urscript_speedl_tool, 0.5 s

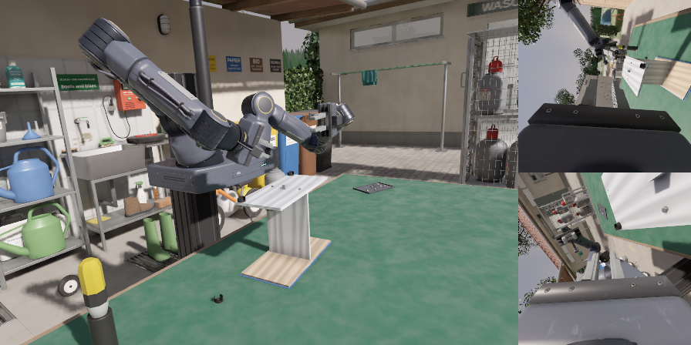R 8 151 923, 56 38 74, -44 89 -12, 19. L 169 105 1081, -60 3 -80, 2 100 3, 27. Base. Camera 436, -2 23 97, 100 7 0

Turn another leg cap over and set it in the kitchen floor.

speedl(in_tool([0.007, -0.160, 0.156, 0.60, -0.09, -0.46]), a=5) # right
rq_move(255) # right
speedl(in_tool([-0.001, -0.006, 0.040, 0.05, -0.01, 0.00]), a=5) # left
rq_move(193) # left
set_base([0.000, 0.000, 0.000])
